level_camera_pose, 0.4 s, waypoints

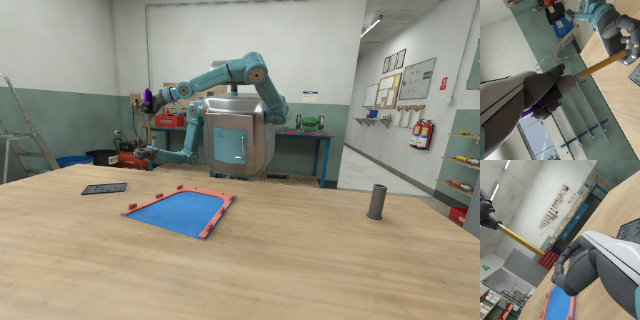R -371 207 917, 76 -19 -62, -63 0 -78, 0, tips 18 40 106, 19 52 108, 7 45 63. L -419 34 888, -76 37 -54, 57 -3 -82, 0, tips 66 -95 79, 21 -30 75, 5 -28 62. Base. Camera 353, 1 24 97, 100 -4 0
R407552479576481438437500422000t500500500i500500500m500500500 L395508472424537446557497418000t500500500i500500500m500500500 B500500500

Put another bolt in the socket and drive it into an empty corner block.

Rt500505498i501495497m500499501 L394509475415537463539497408000t498500501i501500493m500495496
